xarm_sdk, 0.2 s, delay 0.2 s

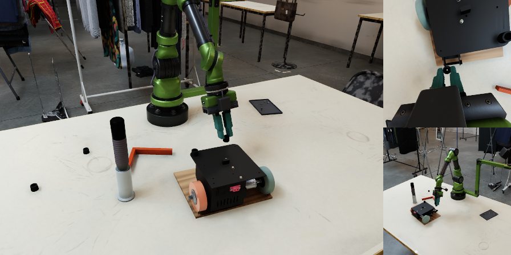R 368 29 110, 32 8 -95, -13 -98 -13, 17. Camera 999 -427 557, -77 42 -49, 47 88 2
arm.set_servo_cartesian([368.1, 28.6, 109.8, -172.4, -17.5, -9.9])
arm.set_gripper_position(152)

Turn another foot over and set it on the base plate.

arm.set_servo_cartesian([407.1, 29.2, 123.3, -179.5, -27.7, 2.5])
arm.set_gripper_position(3)
